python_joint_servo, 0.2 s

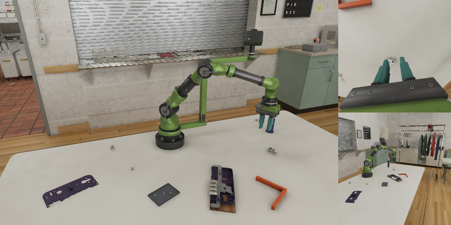R joints -43 35 19 74 -37 87 -86, 288 408 173, 0 0 -100, -84 -54 0, 30. Camera 1160 -344 725, -88 26 -40, 29 96 -2
arm.servo_j([-0.749, 0.612, 0.329, 1.286, -0.638, 1.521, -1.499])
arm.gripper.move(0.030)

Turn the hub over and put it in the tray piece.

arm.servo_j([-0.749, 0.715, 0.380, 1.225, -0.687, 1.483, -1.753])
